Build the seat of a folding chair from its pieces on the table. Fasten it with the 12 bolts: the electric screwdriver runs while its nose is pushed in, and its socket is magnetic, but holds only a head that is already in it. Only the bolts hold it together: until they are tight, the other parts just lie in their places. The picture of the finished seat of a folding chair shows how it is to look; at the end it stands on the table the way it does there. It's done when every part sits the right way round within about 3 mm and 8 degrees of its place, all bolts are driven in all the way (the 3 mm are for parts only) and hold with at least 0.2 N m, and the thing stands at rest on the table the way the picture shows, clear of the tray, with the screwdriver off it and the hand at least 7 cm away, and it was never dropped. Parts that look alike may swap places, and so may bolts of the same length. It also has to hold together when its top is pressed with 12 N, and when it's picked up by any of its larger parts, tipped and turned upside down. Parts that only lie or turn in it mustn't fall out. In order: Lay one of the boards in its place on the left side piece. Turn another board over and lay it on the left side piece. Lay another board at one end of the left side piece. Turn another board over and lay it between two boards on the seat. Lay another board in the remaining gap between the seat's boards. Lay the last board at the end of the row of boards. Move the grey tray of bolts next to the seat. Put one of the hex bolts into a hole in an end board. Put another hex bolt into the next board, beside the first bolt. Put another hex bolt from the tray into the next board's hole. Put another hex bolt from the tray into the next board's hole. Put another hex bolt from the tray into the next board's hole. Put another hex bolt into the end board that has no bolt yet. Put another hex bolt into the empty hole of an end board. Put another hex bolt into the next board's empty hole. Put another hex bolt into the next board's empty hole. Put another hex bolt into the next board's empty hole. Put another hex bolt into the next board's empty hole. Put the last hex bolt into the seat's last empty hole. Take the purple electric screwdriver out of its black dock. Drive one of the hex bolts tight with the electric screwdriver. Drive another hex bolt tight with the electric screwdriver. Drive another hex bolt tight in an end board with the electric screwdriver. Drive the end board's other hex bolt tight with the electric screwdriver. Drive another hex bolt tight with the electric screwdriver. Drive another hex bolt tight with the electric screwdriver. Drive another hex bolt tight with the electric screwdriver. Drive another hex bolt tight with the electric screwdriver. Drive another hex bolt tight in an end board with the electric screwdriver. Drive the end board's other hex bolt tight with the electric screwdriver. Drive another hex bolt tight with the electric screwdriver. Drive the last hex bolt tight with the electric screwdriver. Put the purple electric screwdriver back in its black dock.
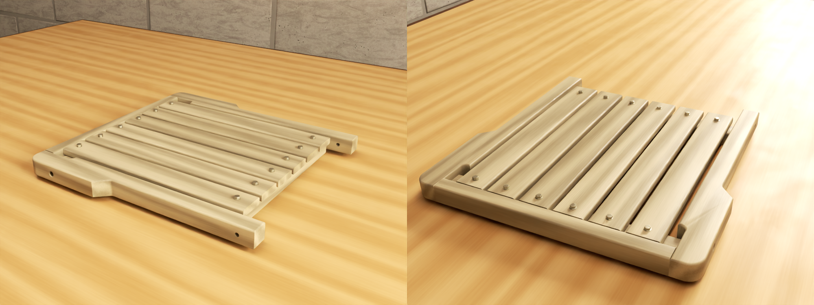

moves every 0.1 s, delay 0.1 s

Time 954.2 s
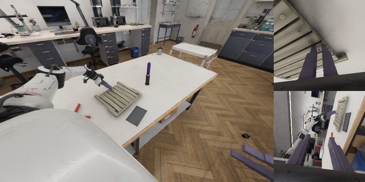C542 R589593273422500563500600499046e617560169 L439639412548585522458501591013e412553327 E538542

hold
hold
hold
hold
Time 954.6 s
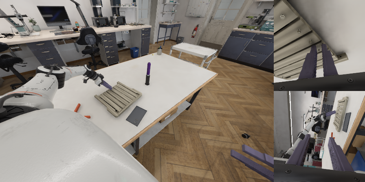C542 R589593273422500563500600499046e617560169 L439639412548585522458501591013e412553327 E538542

hold
hold
hold
L501497499
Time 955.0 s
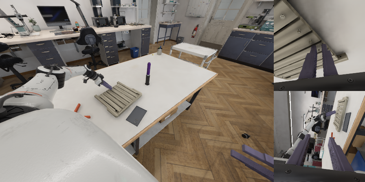C542 R589593273422500563500600499046e617560169 L439639412548585522458501591013e412553327 E538542

L503489496500501502500
L507483489499503505505
L517488476497507511500
L525496466496510516500
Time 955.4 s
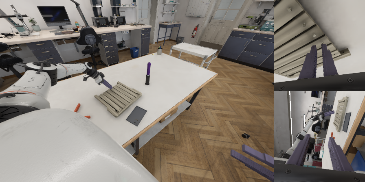C542 R589593273422500563500600499046e617560169 L442634408544588519461499592013e408548325 E538542

L529501461496511519500
L529503459495512520500
L529503460495512520500
L529503460495512520500
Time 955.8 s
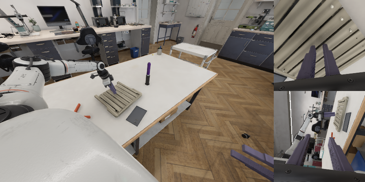C542 R589593273422500562500600499046e617560169 L455634391519598508479497598018e405543324 E538542

L528502461495512519500
L526502461496512520500
L526502461498511520500
L527501462499511520500
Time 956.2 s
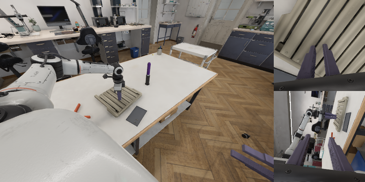C542 R589593273422500563500600499046e617560169 L467635374489599502497498600018e414543330 E538542

L528501463501512520500
L529501464502512520500e554503515
L529500465503511520500
L529498465504511520500
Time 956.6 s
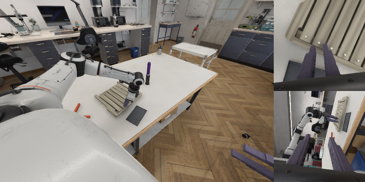C542 R589592273422501562500600499046e617559169 L480634357461592509516497599018e434543337 E538542

L529499464504512519500
L529500465504512519500
L528501466503511518500e569512484
L526502470503509516500e564506479
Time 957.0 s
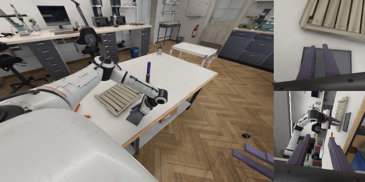C542 R589592273422501563500600499046e617560168 L493634342438575523534498594018e464548337 E538542

L519505479502507512500
L511507488501504507500
L504508495
L501508499500501500500
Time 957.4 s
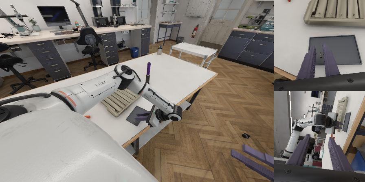C542 R589593273422500563500600499046e617560169 L500637334430564531542502591018e485553329 E538542

L500507500
L500504499
L500502500
hold
